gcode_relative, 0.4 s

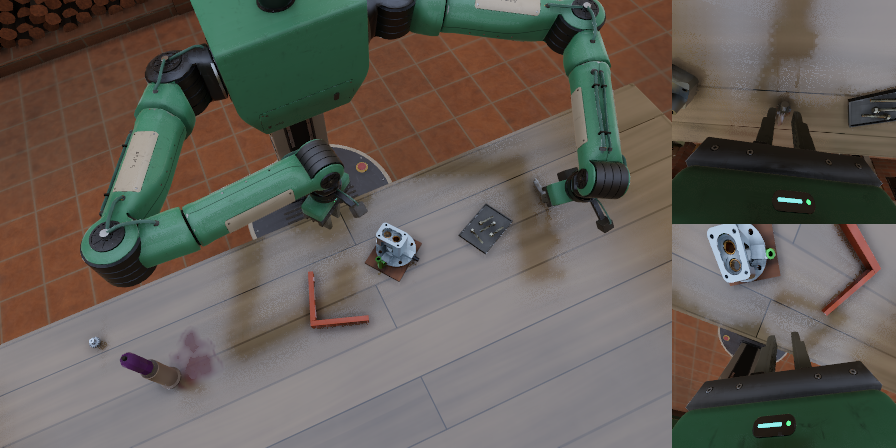R 409 -57 145, 0 0 -100, 57 -82 0, 22. L 531 456 47, -38 6 -92, -15 -99 0, 24. Camera 897 -158 1062, -45 10 -88, 39 92 -9

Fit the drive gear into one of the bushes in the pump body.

T2 G91 G1 X0.6 Y0.1 Z-2.8
